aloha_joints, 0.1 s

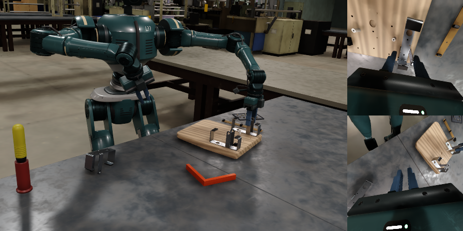R joints 94 39 -96 92 -55 77 -128, 436 -84 1001, -30 45 -84, 13 89 43, 15. L joints 88 68 -110 87 -90 69 -135, 451 438 850, 0 0 -100, -44 90 0, 45. Torso joints 404. Base. Camera 1533 -563 1353, -83 46 -33, 47 88 5
[1.534, 1.193, -1.911, 1.523, -1.564, 1.200, -2.357, 0.41, 1.635, 0.672, -1.669, 1.610, -0.968, 1.339, -2.228, 0.13, 0.404, 0.000, 0.000, 0.000]

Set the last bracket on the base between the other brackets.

[1.541, 1.197, -1.908, 1.529, -1.564, 1.210, -2.356, 0.41, 1.635, 0.672, -1.669, 1.610, -0.968, 1.339, -2.227, 0.13, 0.404, 0.000, 0.000, 0.000]
